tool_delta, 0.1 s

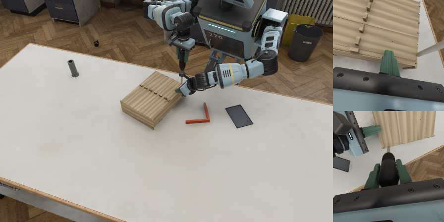R 68 835 1098, 0 100 0, -80 0 60, 36. L 42 995 1021, -57 71 42, 60 0 80, 0. Base. Camera 1107, -1 75 66, 100 2 0

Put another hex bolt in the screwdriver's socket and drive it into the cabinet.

R499500500500500500464 L500500500500500500501 B500500500
